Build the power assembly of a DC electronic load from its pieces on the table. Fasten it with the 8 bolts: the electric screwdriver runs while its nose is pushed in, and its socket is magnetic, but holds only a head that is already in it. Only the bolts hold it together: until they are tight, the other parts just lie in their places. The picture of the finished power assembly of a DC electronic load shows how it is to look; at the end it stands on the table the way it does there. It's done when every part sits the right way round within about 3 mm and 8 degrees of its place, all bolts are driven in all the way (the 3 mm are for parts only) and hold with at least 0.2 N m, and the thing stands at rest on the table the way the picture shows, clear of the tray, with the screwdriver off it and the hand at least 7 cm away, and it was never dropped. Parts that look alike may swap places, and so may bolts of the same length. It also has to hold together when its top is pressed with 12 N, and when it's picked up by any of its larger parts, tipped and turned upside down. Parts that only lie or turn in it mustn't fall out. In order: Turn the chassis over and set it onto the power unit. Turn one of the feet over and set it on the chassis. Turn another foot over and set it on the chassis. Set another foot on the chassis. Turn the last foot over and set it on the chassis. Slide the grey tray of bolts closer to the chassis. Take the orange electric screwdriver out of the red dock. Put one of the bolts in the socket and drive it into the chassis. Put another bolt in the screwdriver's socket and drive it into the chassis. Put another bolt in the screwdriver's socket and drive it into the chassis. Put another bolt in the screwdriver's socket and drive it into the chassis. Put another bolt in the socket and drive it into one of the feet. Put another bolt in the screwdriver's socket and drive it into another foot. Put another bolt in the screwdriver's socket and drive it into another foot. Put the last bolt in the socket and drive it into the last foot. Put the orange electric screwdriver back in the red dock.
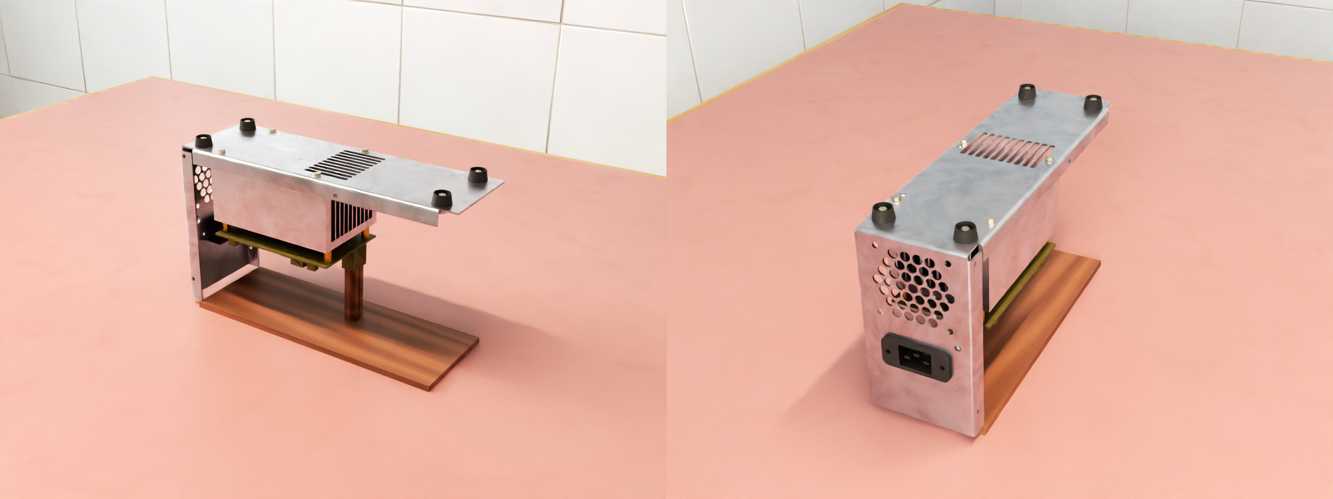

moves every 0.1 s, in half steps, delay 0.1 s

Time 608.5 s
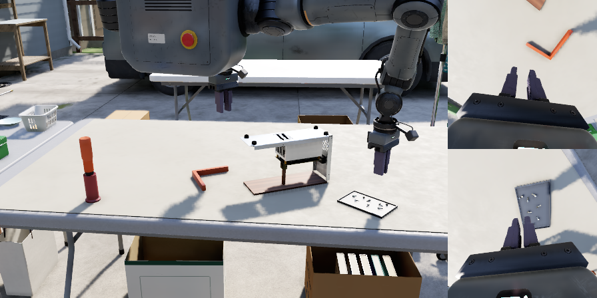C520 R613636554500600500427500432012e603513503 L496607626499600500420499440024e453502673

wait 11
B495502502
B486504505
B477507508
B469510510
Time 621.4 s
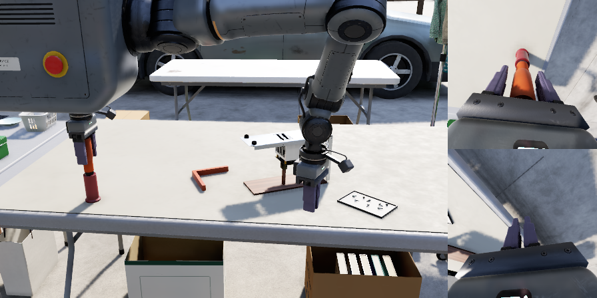C520 R551636501500600500445500416012e554513449 L392626565500600499485499401058e332515578

L500500500500500500460
L500500500500500500460
L500500500500500500460
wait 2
L500500500500500500460
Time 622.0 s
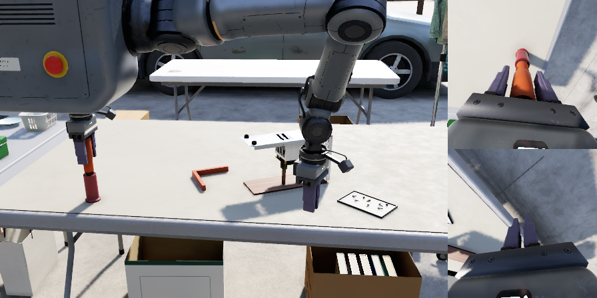C520 R551636501500600500446500416012e554513449 L391626565499600499485499401039e332515578

L500500500500500500490
L500500500500500500490
L500500500500500500490
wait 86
L500496500
L500486500
L502470501
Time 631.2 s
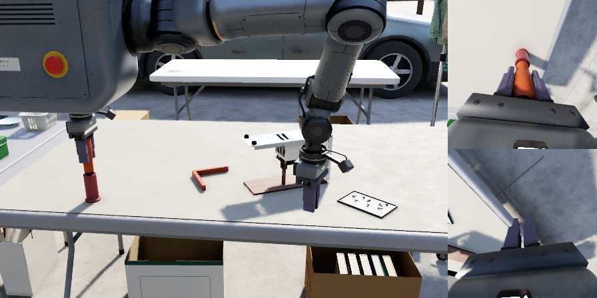C520 R551636501500600500446500416012e554513449 L391626565500600499485499401035e332515578

L502452501
L500438500
L500430500
L498426501
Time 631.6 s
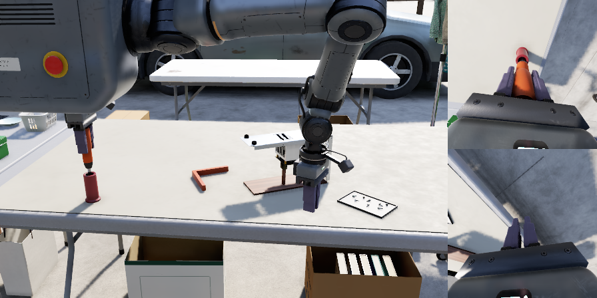C520 R551636501500600500446500416012e554513449 L392617565500600500486499401035e330509577

L498422501
L500418500
L500412500e485440478
L502406501
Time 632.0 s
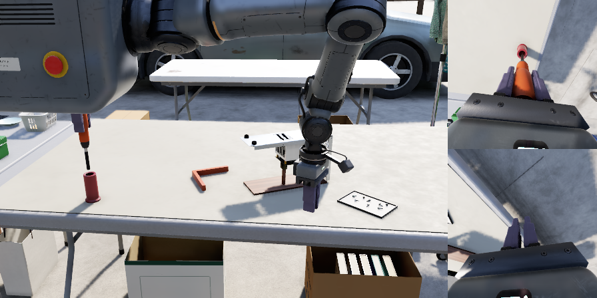C520 R551636500500600500446500416012e554513449 L391597565500600500486499401035e325495572

L502402501
L502406501
L500416500e488444468
L500434500e494440466
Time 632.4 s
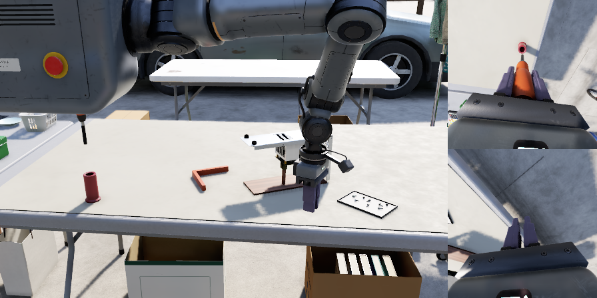C520 R551636501500600500446500416012e554513449 L392578565500600500486500401035e322486567

L502454501
L500474500e500478485
hold
hold
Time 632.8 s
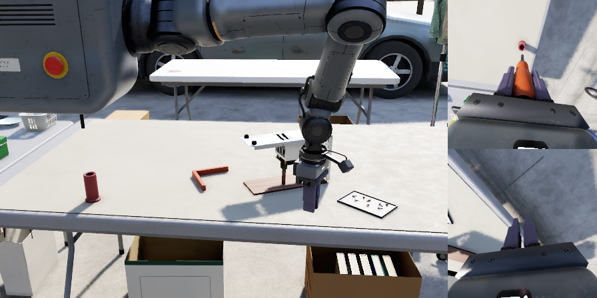C520 R551636500500600500445500416012e554513449 L392568565499600499486499401035e321476562

hold
hold
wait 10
B502499497
B507497489
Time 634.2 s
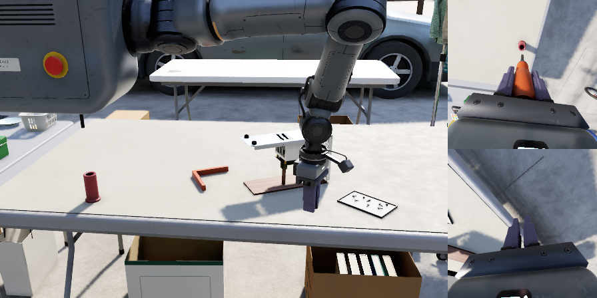C520 R551636500500600500445500416012e554513449 L392568565499600499486499401035e321476562

B513495477
B519492465
B524489456
B529486447
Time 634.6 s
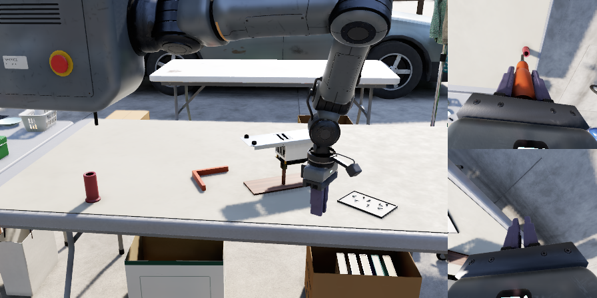C520 R556637495500600500439500421012e555513445 L403568572499600499477499403035e330476572

B534483439
B537482433
B540481428
B541480425
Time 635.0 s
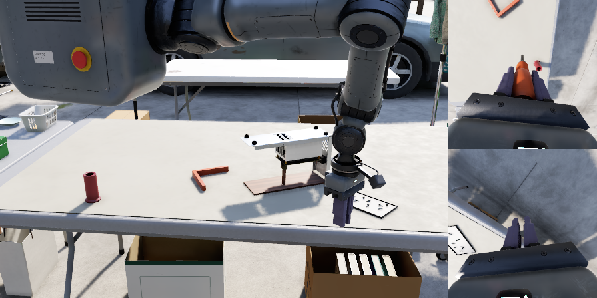C520 R569637478500600500423500437012e556513428 L436568588499600500456499410035e369476605

L502498501 B541479423
B541479424
B540480426
B538481430
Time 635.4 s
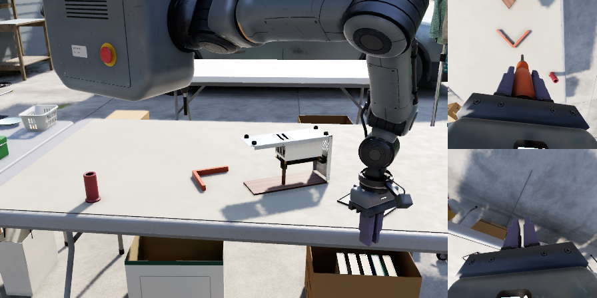C520 R577636460500600500411500454012e555513415 L470568594499600500439499421035e402476624

B536483436
B532485443
B527487451
B521490460
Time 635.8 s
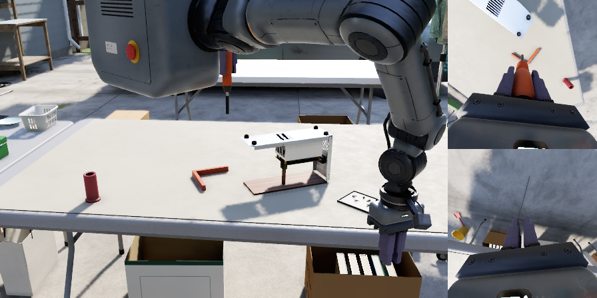C520 R581636442500600500404500472012e550513402 L502568595499600500425499434035e442476637

B516493471
B510496482
hold
hold
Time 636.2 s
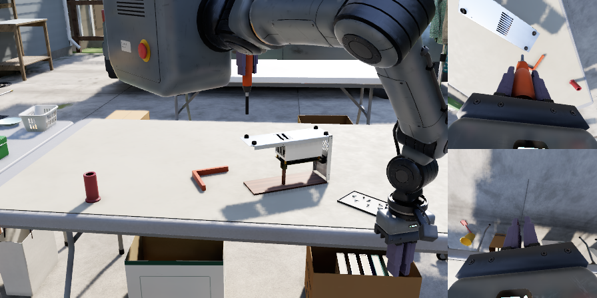C520 R582636434500600500402500479012e547513396 L515568593499600500420499440035e463476640

hold
hold
hold
hold
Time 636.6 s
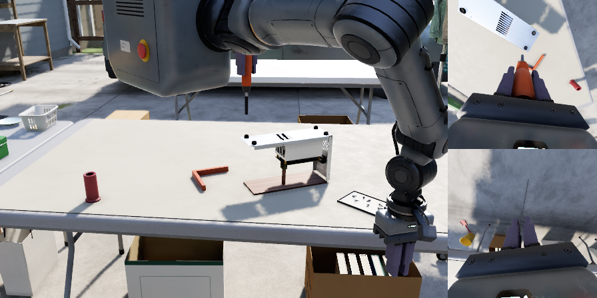C520 R581636434500600500402500479012e547513396 L514568593499600500420499440035e462476640

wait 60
R499500502
R503502511500494500500
R506504524500484500500
R509504546502472501500
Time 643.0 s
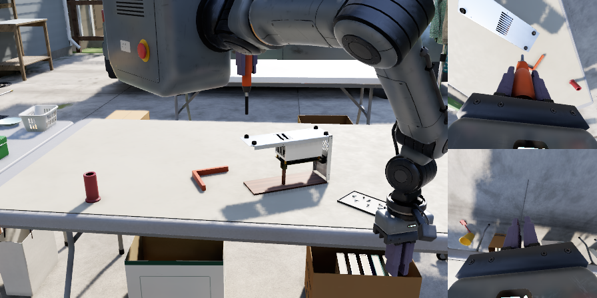C520 R581637435500600500403500477012e548513396 L514568593499600500420499440035e462476640

R512502567502462501500
R515504585502452501500
R519508596503444503500
R520510598503440503500
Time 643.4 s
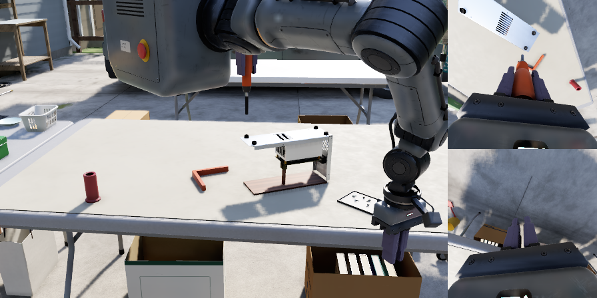C520 R584637449499600501413500451012e556518401 L514568593499600500420499440035e462476640

R520510598501440502500
R520510600501440502500
R519510602501440502500
R517510602501440502500
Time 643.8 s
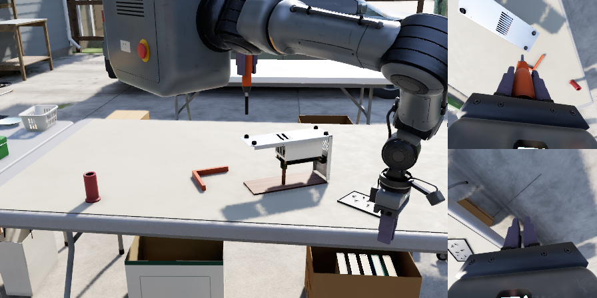C520 R588640472496600502444500417012e570528413 L514568593499600500420499440035e462476640

R520510600501440502500e557530585
R518512600501440502500
R517512602501440502500
R517510602499440504500
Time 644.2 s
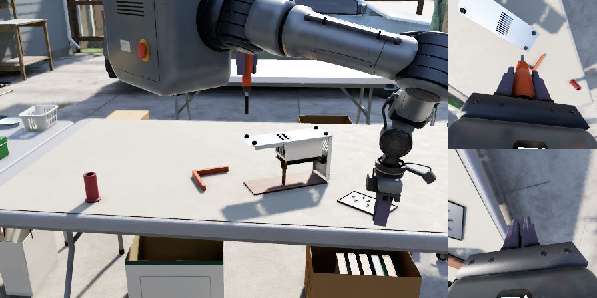C520 R592642494493600501488500401012e582535432 L514568593499600500420499440035e462476640

R518508600499440504500
R520508600499440502500
R520510600499440502500
R518512600499440502500
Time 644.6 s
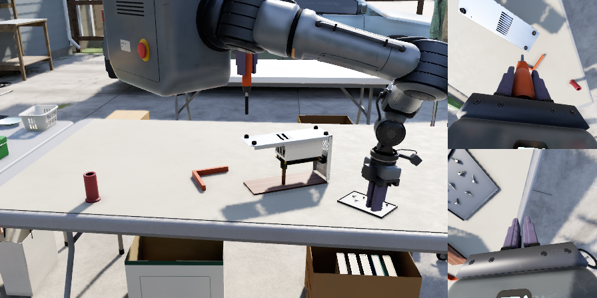C520 R596644516491600496534500406012e590541455 L514568593499600500420499440035e462476640

R517512593499442502500e505502617
R514520580498450501500
R512526565498460499500
R506532541500474500500
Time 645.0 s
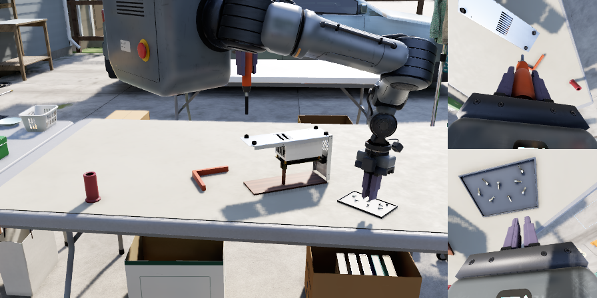C520 R599648537492599491571500429012e591542481 L514568593499600500420499440035e462476640

R505534520500486500500
R504528507
R501520502
R500512500
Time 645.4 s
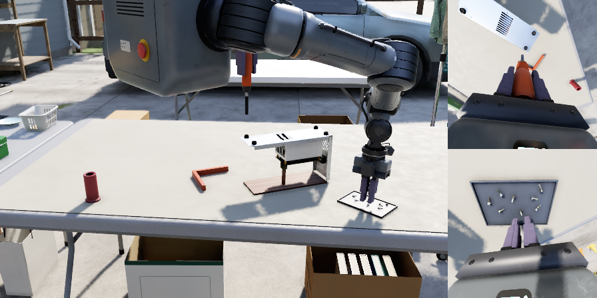C520 R600655543493599490580500439012e588546491 L514568593499600500420499440035e462476640

hold
hold
hold
hold
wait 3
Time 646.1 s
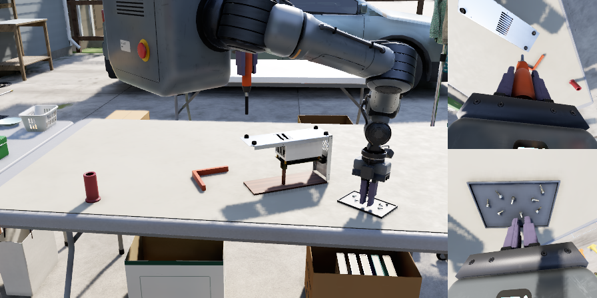C520 R600656543493599490579500439012e588547491 L514568593499600500420499440035e462476640

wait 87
R500502500
R501504498
R501508498500498500500
R502512499
R500514500
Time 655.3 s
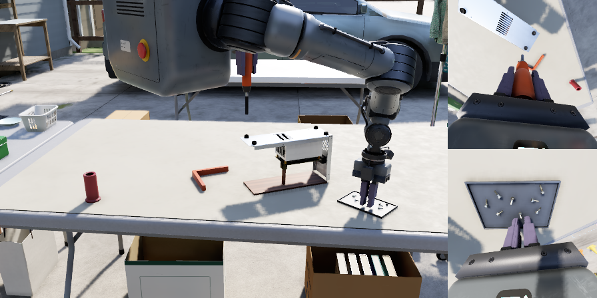C520 R600657543493599490580500440012e587547491 L514568593499600500420499440035e462476640

R500512500
R500508500
hold
R500502500500500500488
hold
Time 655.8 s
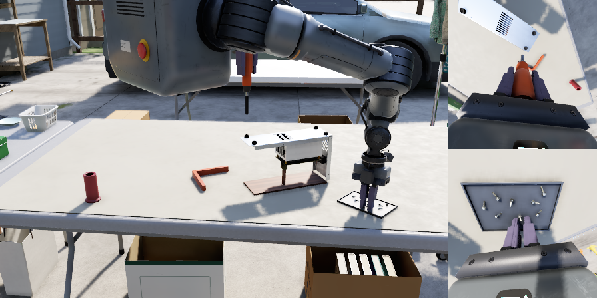C520 R600659543493599490580500440012e587548492 L514568593499600500420499440035e462476640

hold
hold
hold
hold
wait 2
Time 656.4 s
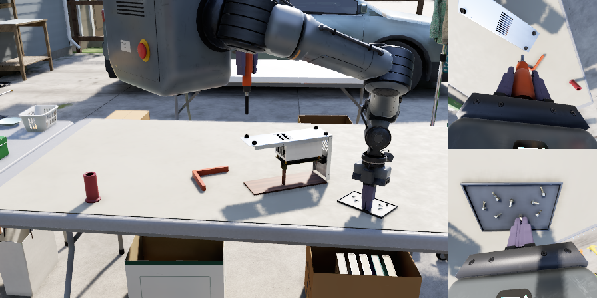C520 R601659543493599490580500440002e587548492 L514568593499600500420499440035e462476640

hold
hold
hold
hold
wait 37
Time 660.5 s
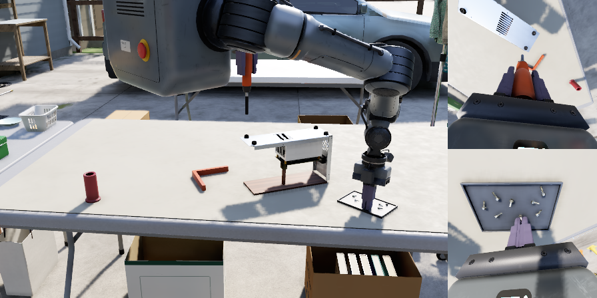C520 R601659543493599490580500440002e587548492 L514568593499600500420499440035e462476640

hold
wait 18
R498498499 L504498499500498500500
R498492499 L512496495500494500500
R498478501502498499500 L524494488500490500500
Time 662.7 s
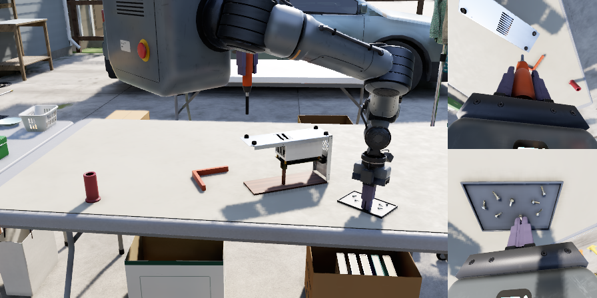C520 R600659543493599490580500440002e587548492 L515568592499600500421499438035e463476639

R497464505505496497500 L537490483500486500500
R494456509510492492500 L549486480500480500500
R485452517519486489500 L556484475500476500500
R475450525529480485500 L561484472501474498500
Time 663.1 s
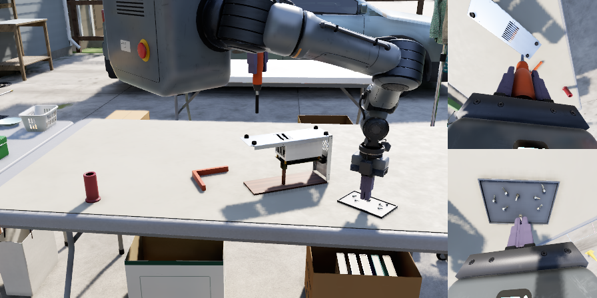C520 R599651544498600496583500444002e589544486 L524565588499600500429499429035e470475636

R468448529536476480500 L561484472501474498500
R462448534540474481500 L562486475500474500500e545492460
R460448535542472482500 L563486473500474500500e542480449
R458448537543472484500 L563486473500474500500e539478446
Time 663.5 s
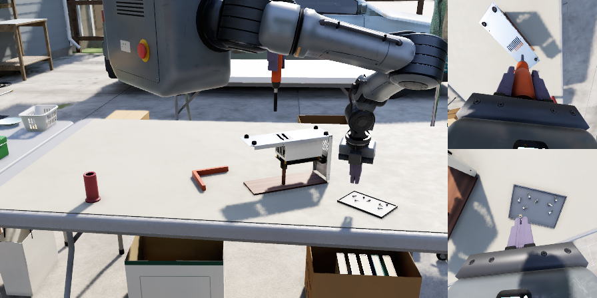C520 R590638552511595528593500463002e592539465 L540562582499600500447499415035e483473625

R458446537545472487500 L562486475501474498500
R457446538544472489500 L560486476501474498500
R457446538546472491500e485500438 L560484474500474500500
R456444536547472494500 L555488477500476500500
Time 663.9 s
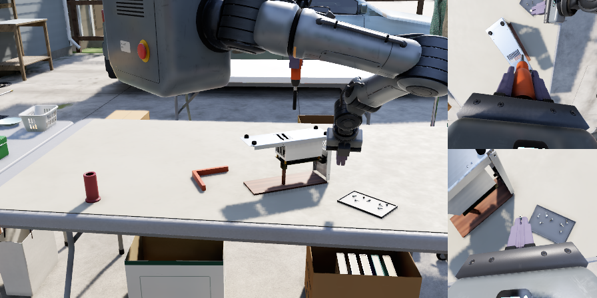C520 R581627559510582556598500481002e590539453 L552560576499600500463499407035e490472617

R455442532547472496500 L544494480501480498500
R453442531548472498500 L530502487501486498500
R452442533548472500500 L520510495500492500500
R456446528545474503500 L511514499500496500500
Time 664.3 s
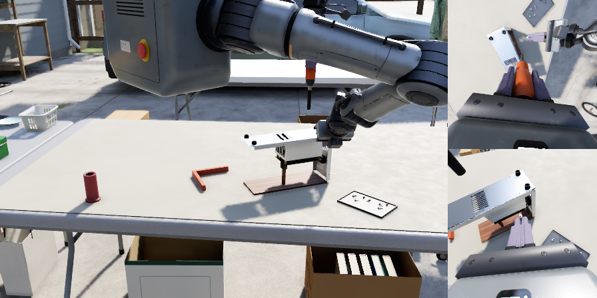C520 R571614566498557582600501502002e587540443 L560559573499600500476500403035e497473610

R463452523538478504500 L504514499
R470464519530482504500 L501510498
R478476513520486503500 L498508499
R490488508510494503500
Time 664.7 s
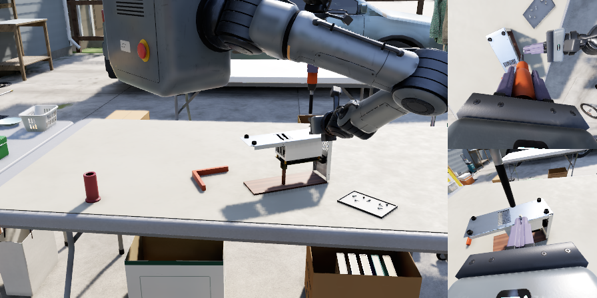C520 R563604571482533593598500519002e585544441 L561563572499600500477500403035e499476609

R497496503504498501500
hold
hold
hold
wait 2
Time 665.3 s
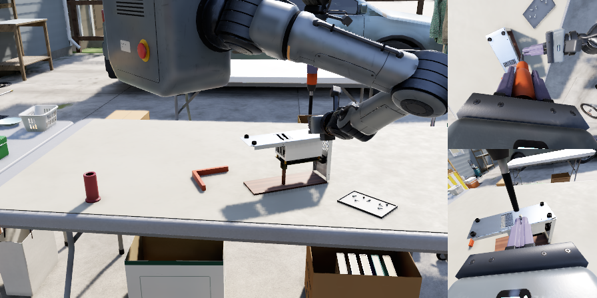C520 R562603571481531593598501520002e585544441 L561563572499600500477500403035e499476609

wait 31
L502500499
L507504496
L510508494
L505506495
L501504496
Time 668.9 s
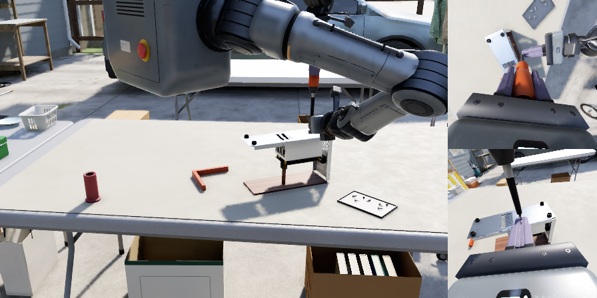C520 R563603571481531593598501520002e585544441 L563564571499600500477500403035e500477608

L500502500
L500502500
hold
L500500500
